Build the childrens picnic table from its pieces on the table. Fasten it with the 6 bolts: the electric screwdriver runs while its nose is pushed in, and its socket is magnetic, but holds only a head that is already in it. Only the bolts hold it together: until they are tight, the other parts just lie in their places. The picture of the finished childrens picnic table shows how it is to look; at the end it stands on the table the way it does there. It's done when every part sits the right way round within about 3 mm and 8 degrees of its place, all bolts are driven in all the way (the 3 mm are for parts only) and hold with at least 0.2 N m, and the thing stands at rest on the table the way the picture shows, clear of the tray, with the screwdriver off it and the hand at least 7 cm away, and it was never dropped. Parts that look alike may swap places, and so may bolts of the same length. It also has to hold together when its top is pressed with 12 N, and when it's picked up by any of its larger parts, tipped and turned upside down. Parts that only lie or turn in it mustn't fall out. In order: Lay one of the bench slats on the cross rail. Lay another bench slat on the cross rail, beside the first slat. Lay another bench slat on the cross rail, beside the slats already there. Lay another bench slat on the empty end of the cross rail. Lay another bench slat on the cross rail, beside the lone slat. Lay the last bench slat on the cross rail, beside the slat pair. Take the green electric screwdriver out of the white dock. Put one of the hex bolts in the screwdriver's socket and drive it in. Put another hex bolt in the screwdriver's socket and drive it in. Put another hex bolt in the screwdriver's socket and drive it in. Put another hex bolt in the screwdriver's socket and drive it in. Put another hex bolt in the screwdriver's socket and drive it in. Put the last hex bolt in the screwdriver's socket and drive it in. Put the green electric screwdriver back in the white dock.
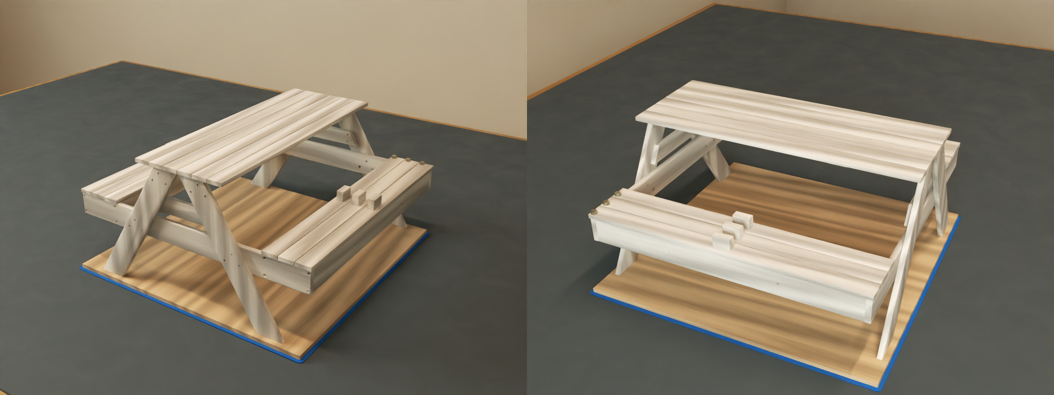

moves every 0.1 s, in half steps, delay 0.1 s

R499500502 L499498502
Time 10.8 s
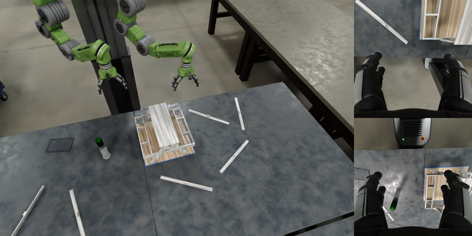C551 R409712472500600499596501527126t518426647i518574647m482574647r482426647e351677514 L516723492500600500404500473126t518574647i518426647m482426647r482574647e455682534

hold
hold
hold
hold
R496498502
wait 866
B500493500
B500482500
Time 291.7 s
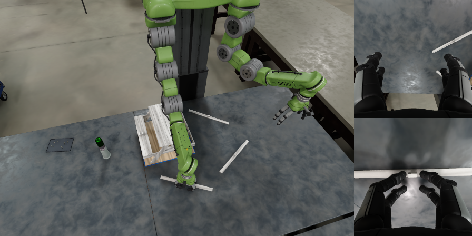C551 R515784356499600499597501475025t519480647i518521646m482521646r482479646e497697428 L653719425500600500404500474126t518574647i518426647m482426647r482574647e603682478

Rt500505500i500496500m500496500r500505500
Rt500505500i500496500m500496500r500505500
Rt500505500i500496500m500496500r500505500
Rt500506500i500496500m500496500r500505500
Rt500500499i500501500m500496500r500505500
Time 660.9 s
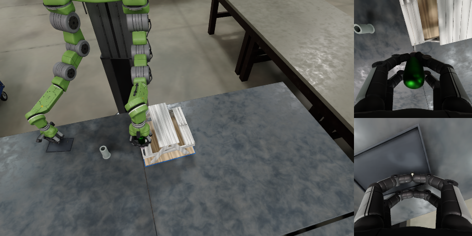C551 R310789431502600505403501526000t518492629i518506628m482506629r482494629e337701496 L458724388495600497600505501007t522510642i518487643m482494641r482511642e455682465

R499498504
R499492504
R499488504i500495498m500495498r500504498
R500482503
R502484504
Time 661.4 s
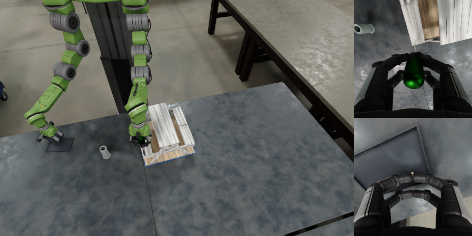C551 R310787432502600505404500526000t518493629i518506629m482506629r482494629e337701497 L458724388495600497600505501007t522510642i518487643m482494641r482511642e455682465

R500488503r500505498
R500496503
hold
Rt500504499
hold
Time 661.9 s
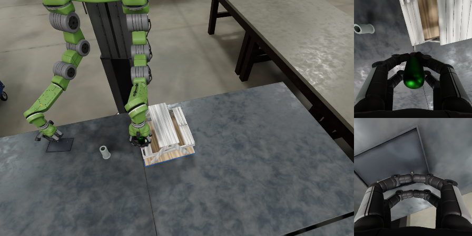C551 R310785432502600505403500526000t518493629i518506629m482506629r482494629e337700497 L458724388495600497600505501007t522510642i518487643m482494641r482511642e455682465

Rt500504498
Ri500494497
hold
hold
hold
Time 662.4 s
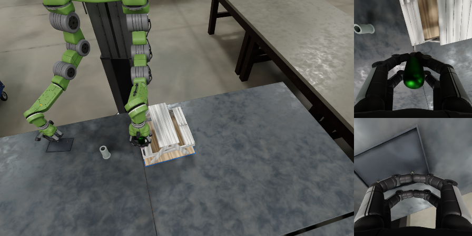C551 R310785432502600505403500526000t518493630i518506630m482506629r482494629e337700497 L458724388495600497600505501007t522510642i518487643m482494641r482511642e455682465

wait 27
Rt500505497i500493496m500493497r500506497 L499496504
R503482502t500509494i500486491m500486492r500513492 L492492514
R510464503500502500500t500514489i500479484m500479485r500520485 L485488526500500503500
R515460504500514500500t500516488i500477482m500478483r500522483 L478488543499500514500
R518470503500530500500t500516487m500478483r500523483 L474494555500498530500
R522474504500546500500i500476482 L473500560500498543500
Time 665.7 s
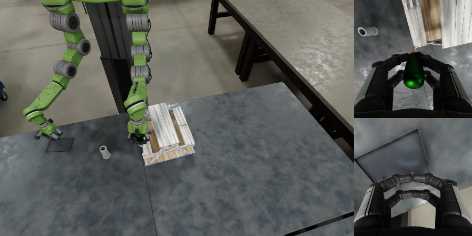C551 R311780432502600505405500530000t518493630i518506630m482505629r482495629e338699499 L455723392492600497600508501007t522510642i518487643m482494641r482511642e454683469

R528472503500556500500t500516487 L474502558500500550500
R532472501500560500500r500522483 L476504552500500550500
R533474500500562500500i500476481 L477504548500500550500
R532474501500562500500 L476504545500500550500
R530474503499562502500 L478504543500500553500
